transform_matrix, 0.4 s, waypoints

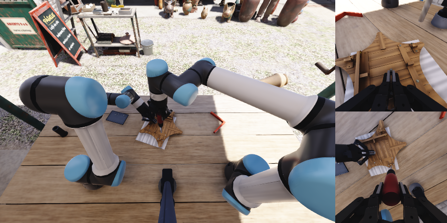R 291 35 302, -1 1 -100, -57 -82 0, 34. L 409 94 57, -43 -61 -66, -82 57 0, 2. Camera -87 -1 855, 59 0 -81, -1 -100 0
right matrix: 0.819 -0.574 -0.014 0.291 -0.574 -0.819 0.007 0.035 -0.016 0.002 -1.000 0.302; gripper: 0.034
left matrix: -0.377 -0.819 -0.433 0.409 -0.542 0.574 -0.614 0.094 0.751 0.003 -0.660 0.057; gripper: 0.002

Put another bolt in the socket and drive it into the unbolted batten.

right matrix: 0.818 -0.574 -0.017 0.363 -0.574 -0.819 0.004 0.067 -0.017 0.006 -1.000 0.334; gripper: 0.000
left matrix: -0.245 -0.819 -0.519 0.412 -0.358 0.574 -0.737 0.098 0.901 0.005 -0.434 0.075
